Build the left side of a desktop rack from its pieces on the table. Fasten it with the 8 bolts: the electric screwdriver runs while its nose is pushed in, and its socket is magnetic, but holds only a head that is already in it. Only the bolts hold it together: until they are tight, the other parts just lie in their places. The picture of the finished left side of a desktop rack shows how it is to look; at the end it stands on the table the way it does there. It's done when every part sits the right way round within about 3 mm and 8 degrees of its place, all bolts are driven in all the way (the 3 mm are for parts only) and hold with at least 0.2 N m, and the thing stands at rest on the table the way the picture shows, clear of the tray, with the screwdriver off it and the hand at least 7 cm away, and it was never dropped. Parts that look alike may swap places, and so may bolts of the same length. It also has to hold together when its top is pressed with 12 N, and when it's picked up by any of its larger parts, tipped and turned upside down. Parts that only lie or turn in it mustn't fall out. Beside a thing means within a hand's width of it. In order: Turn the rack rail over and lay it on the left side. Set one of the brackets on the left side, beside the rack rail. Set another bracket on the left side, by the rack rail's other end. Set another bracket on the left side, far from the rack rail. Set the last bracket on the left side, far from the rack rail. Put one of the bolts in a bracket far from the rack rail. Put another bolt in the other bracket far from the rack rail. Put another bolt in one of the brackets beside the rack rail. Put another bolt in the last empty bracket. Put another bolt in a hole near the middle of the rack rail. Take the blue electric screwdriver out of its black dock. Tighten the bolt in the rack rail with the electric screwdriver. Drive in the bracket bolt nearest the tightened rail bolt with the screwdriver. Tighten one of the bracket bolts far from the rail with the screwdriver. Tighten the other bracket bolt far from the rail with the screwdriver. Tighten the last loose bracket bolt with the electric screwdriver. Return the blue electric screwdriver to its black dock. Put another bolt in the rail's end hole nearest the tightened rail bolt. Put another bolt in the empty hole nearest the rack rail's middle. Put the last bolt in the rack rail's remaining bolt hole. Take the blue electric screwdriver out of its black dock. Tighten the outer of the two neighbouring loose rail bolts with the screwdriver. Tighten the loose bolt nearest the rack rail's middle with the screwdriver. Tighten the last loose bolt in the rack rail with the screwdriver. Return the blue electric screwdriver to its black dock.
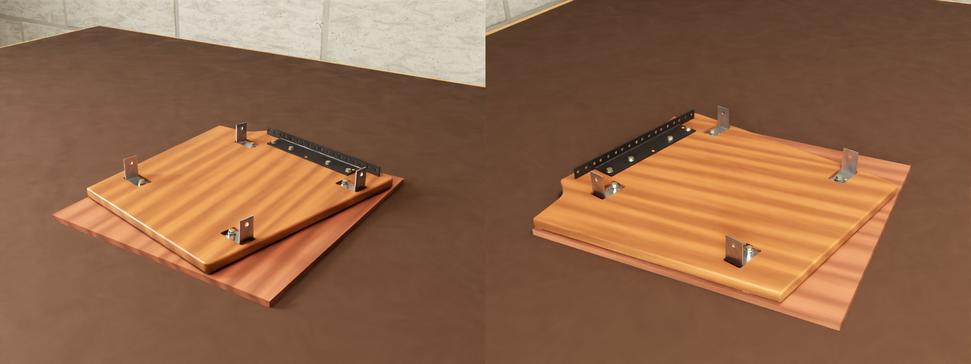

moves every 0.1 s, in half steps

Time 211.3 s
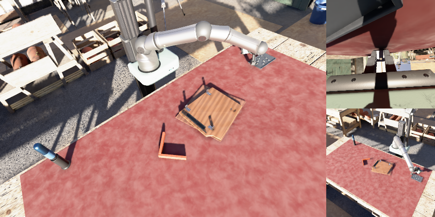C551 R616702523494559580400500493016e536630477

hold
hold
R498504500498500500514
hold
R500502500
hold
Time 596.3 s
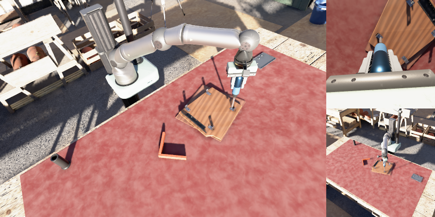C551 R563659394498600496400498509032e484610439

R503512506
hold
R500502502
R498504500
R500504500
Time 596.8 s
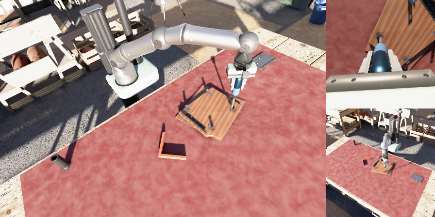C551 R563662394498600496400498509032e484610439

hold
R502500502
hold
R500500502
hold
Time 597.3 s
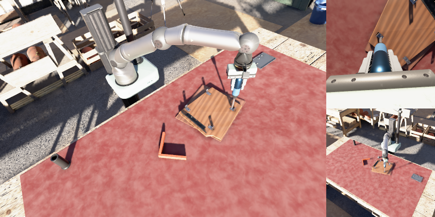C551 R564663394498600496400498509032e484610439

R498498502
hold
R498498502
R498498502
hold
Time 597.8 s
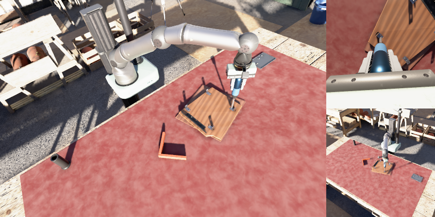C551 R563663395498600496400498509032e484609440

R498496500
hold
R498498500
hold
R498498500
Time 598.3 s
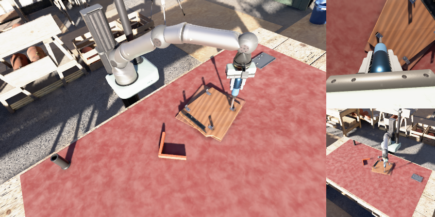C551 R563663395498600496400498509032e483608440

hold
R500496498
R500496500
R500494500
R500488500
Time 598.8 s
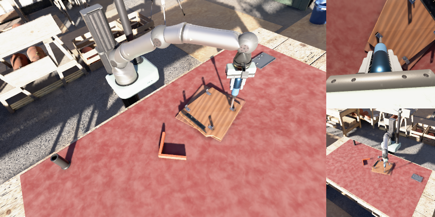C551 R563662395498600496400498509032e483608440

R497482494
R495480491
R497482488
R499488490
R499492494
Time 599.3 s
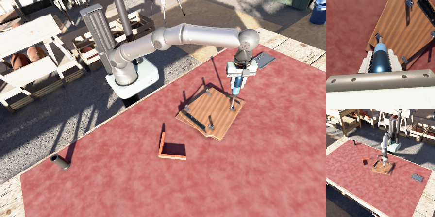C551 R563658393498600496400498509032e484610438

R500494496
hold
hold
hold
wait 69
R500500504
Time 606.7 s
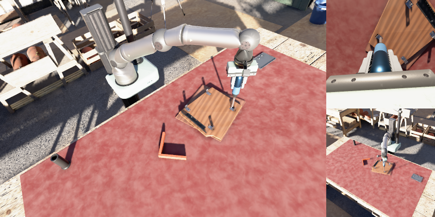C551 R563657392498600496400498509032e484611438

R501506510
R502512514
R501514512
R501510508
R500506504
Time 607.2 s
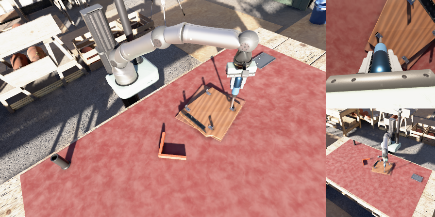C551 R563661395498600496400498509032e483609439

R500502502
R500504502
hold
R500502500
R500502500
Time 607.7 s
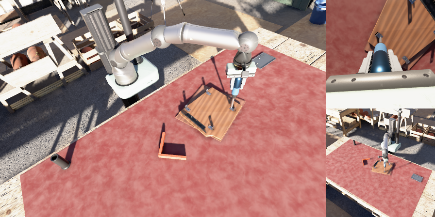C551 R563662395498600496400498509032e483608440

R500502500
R500500502
hold
R500498502
hold
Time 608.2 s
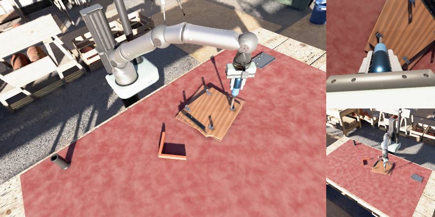C551 R563663395498600496400498509032e483608440

R500498504
R501498510494500501500
R500498516490500501500
R500498516490500501500
R502500514490500501500
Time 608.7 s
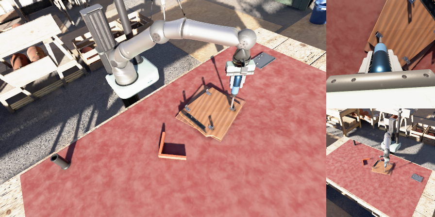C551 R563662398497599489400498509032e483604444

R502502514490500501500
R502500516488500503500
R502502516488500503500
R502502516490500501500
R502502516490500501500
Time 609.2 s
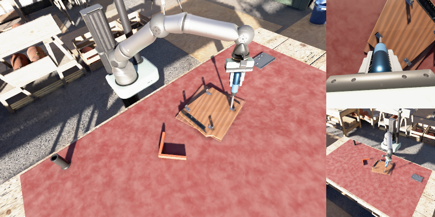C551 R564663401495597478401497510032e483600451

R504502516490500501500
R502502516490500501500
R502502514490500501500
R501502512494500503500
R501500508496500502500
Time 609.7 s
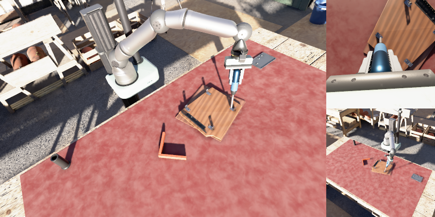C551 R565664405493594468401496510032e484598457

R499500506498500500500
hold
R500498502
R500496496504500501500
R497492488512500499500
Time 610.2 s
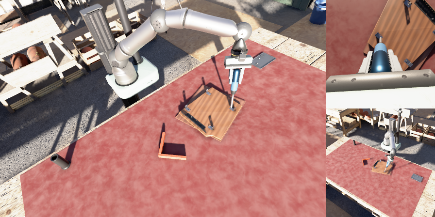C551 R565664405493594467401496510032e484598457

R494488481518500496500
R493490477522500495500
R495494474522500497500
R497496474520500498500
R497498474520500498500
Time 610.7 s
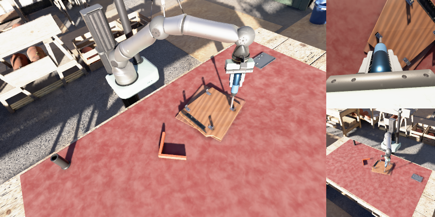C551 R564662399496599485400498509032e483602447

R495496472522500495500
R495498476518500496500
R497500488
R500502498
R500502500
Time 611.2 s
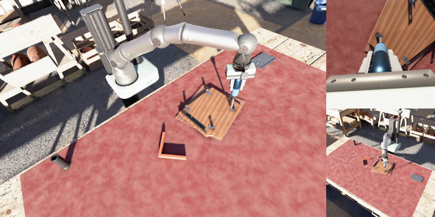C551 R563663394499600496400499509032e483608440

hold
hold
R500500500
hold
hold
hold
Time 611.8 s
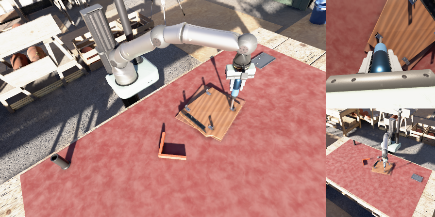C551 R563663394499600496400499509032e483608439

hold
hold
hold
hold
hold
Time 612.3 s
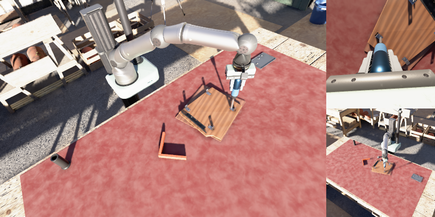C551 R563663394499600496400499509032e483608439

hold
hold
hold
hold
hold
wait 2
